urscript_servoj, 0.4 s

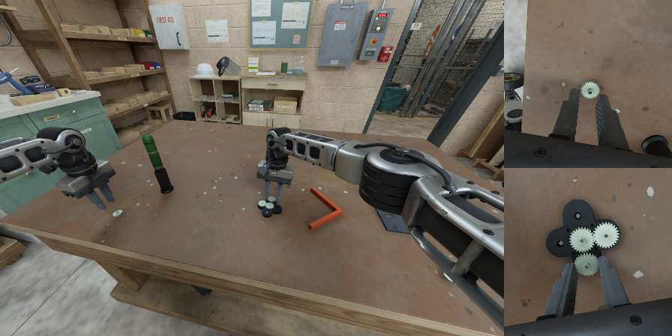R joints 86 -1 -101 37 -78 85 -126, 557 -34 29, -13 2 -99, 28 96 -1, 26. L joints 78 70 -80 76 -94 87 -91, 458 484 61, 0 0 -100, 99 -13 0, 20. Torso joints 315. Base. Camera 128 7 445, 82 6 -57, 8 -100 0
servoj([1.4978, -0.0204, -1.7624, 0.6409, -1.3661, 1.4853, -2.2074]) # right
rq_move(194) # right
servoj([1.3535, 1.2136, -1.3971, 1.3235, -1.6345, 1.5217, -1.5959]) # left
rq_move(208) # left
set_torso([0.315])
set_base([0.000, 0.000, 0.0000])

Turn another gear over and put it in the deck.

servoj([1.5377, 0.0710, -1.8089, 0.9060, -1.4533, 1.3723, -2.0257]) # right
rq_move(255) # right
set_base([0.000, 0.000, 0.0003])
